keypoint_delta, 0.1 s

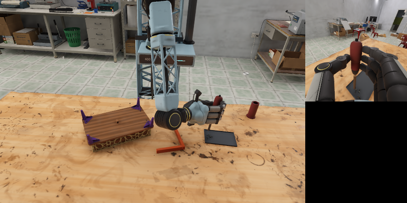R 296 539 763, 83 17 54, 55 -4 -83, 29, tips 0 -28 176, 30 24 178, 0 24 178, -30 21 178. Camera 702, 1 56 83, 100 -2 0

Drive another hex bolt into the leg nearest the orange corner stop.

R497510495513485485495489508t500522492i500488497m500488497r500490496
